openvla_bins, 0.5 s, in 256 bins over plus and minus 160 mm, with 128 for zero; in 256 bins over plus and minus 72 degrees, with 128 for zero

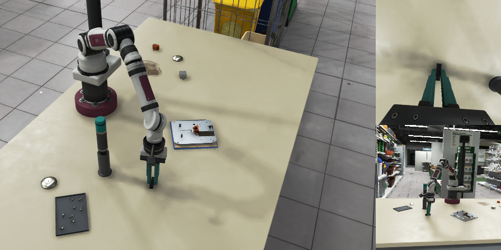R -120 188 1391, -8 81 57, -99 -13 5, 11. Camera 1820, 7 -76 -64

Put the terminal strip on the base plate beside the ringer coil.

129 119 120 128 128 128 0
